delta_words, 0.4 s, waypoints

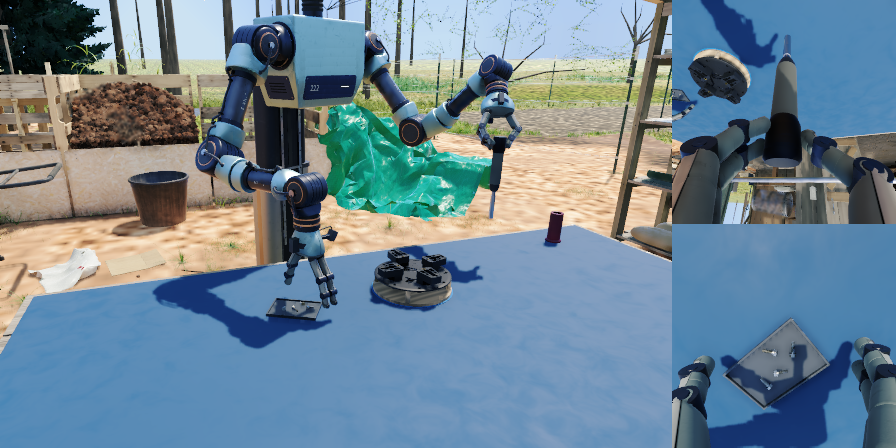R -63 482 965, 0 100 -2, 68 -1 -73, 126, tips 0 -75 145, 12 74 147, -12 73 147. L 443 193 1267, -7 80 -60, 100 2 -8, 26, tips 0 22 145, 12 -20 146, -12 -22 146. Base. Camera 1289, 0 32 95, 100 0 0

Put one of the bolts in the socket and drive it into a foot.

R up 3 ccw 3 close 15t500512500i500489500m500488500 L up 1 tipaway 0 close 15t500479491i500515495m500520492 B500500500
